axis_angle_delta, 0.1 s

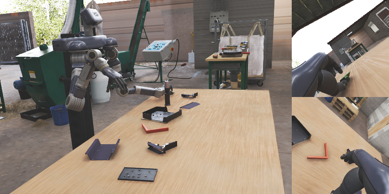R 384 -321 252, 0 0 -100, 100 0 0, 96, tips 15 -12 123, 21 106 124, 4 106 125, -13 107 122, -28 104 102. L 417 641 24, 10 76 -64, -8 -63 -77, 9, tips 15 -30 124, 15 -66 125, 6 -44 74, -10 -40 66, -21 -39 60. Base. Camera 1126 -1709 580, -37 90 -23, 93 36 -6

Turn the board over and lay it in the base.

right position: 0.0 0.0 0.0
left position: 0.0 0.1 0.3; rotation: 0.11 0.64 0.76 0.1; gripper: 0.5; thumb: 0.0 -0.3 0.0; index: 0.0 0.4 0.0; middle: 0.0 0.0 0.0; ring: 0.0 0.0 0.0; little: 0.0 0.0 0.0
base: 0.0 0.0 0.0
